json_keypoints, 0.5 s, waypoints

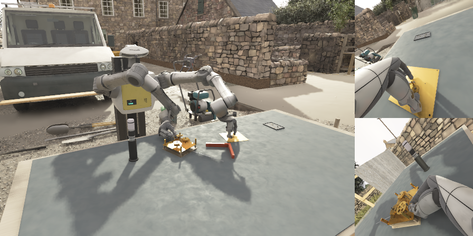R 632 44 43, 94 26 -24, 24 -97 -9, 0, tips 17 42 133, 18 54 135, 7 49 68, -11 47 60. L 730 384 10, 18 9 -98, 48 -88 1, 26, tips 15 -21 123, 17 -80 124, 7 -47 80, -11 -43 72. Base. Camera 1633 -456 549, -84 44 -33, 46 89 -1
{"right": {"points": [519.5, 12.8, 72.1, 629.5, 53.2, 44.1, 634.3, 33.9, 42.3], "thumb": [17.2, 42.2, 133.5], "index": [18.4, 53.8, 135.1], "middle": [6.9, 48.5, 67.5], "ring": [-11.0, 46.7, 60.4]}, "left": {"points": [708.4, 372.6, 127.8, 741.4, 363.6, 10.5, 719.4, 403.8, 10.2], "thumb": [14.8, -21.3, 122.6], "index": [16.6, -80.0, 123.7], "middle": [7.0, -46.8, 79.8], "ring": [-11.0, -43.3, 71.8]}, "base": [0.0, 0.0, 0.000]}

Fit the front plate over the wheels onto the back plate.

{"right": {"points": [519.6, 12.8, 72.0, 629.5, 53.2, 44.0, 634.3, 33.9, 42.2], "thumb": [22.2, 51.2, 130.6], "index": [20.3, 43.9, 131.4], "middle": [6.9, 48.5, 67.9], "ring": [-11.0, 46.8, 60.4]}, "left": {"points": [709.1, 372.1, 122.6, 741.9, 363.2, 5.3, 720.2, 403.0, 5.0], "thumb": [14.8, -21.6, 122.8], "index": [16.7, -79.6, 123.5], "middle": [7.0, -47.0, 79.5], "ring": [-10.9, -42.9, 71.2]}, "base": [0.0, 0.2, 0.000]}
